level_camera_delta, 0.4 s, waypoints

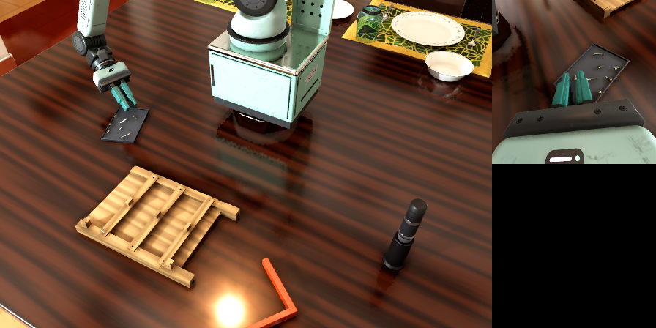R -342 774 1009, 54 56 -63, -76 0 -65, 14. Camera 813, 0 71 70, 100 0 0

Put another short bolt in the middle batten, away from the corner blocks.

R500505500500500500500
